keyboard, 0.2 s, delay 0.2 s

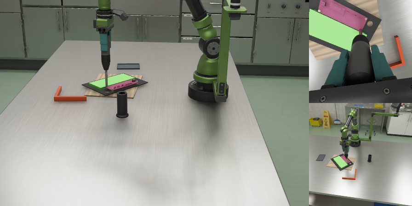R -197 512 1856, 0 100 0, -19 0 -98, 38. Camera 712, 0 38 92, 100 -1 0

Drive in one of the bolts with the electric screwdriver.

> x9
